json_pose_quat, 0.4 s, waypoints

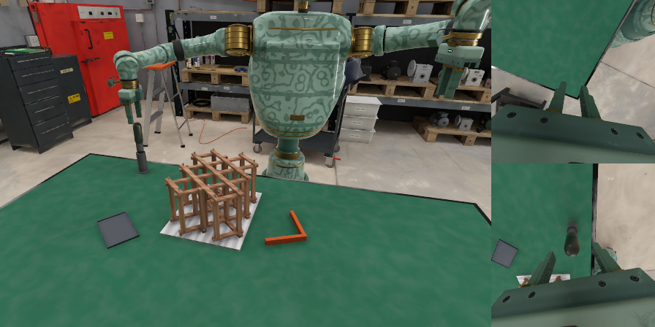R 133 -657 248, 0 0 -100, -100 9 0, 70. L 464 335 447, 0 0 -100, -100 5 0, 26. Base. Camera 1241 -232 628, -88 2 -47, 2 100 2
{"right": {"position": [0.133, -0.657, 0.248], "rotation": [0.001, 0.676, -0.737, 0.002], "gripper": 0.070}, "left": {"position": [0.464, 0.335, 0.447], "rotation": [0.002, -0.691, 0.723, 0.000], "gripper": 0.026}, "base": [0.000, 0.000, 0.000]}

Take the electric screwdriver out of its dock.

{"right": {"position": [0.136, -0.656, 0.161], "rotation": [0.001, 0.673, -0.740, 0.000]}, "left": {"position": [0.465, 0.335, 0.446]}}
